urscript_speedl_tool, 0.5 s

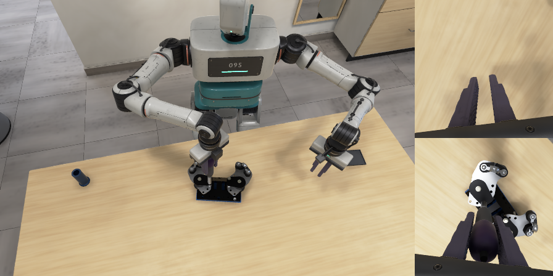R 1 880 445, 0 100 0, 74 0 67, 34. L 419 964 469, 0 100 -1, -73 0 68, 20. Base. Camera 1114, -1 84 54, 100 1 0

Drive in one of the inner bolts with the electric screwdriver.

speedl(in_tool([0.005, 0.003, 0.001, 0.00, 0.00, 0.00]), a=5) # right
rq_move(206) # right
speedl(in_tool([0.000, 0.000, 0.000, 0.00, 0.00, 0.00]), a=5) # left
rq_move(214) # left
set_base([0.000, 0.000, 0.000])
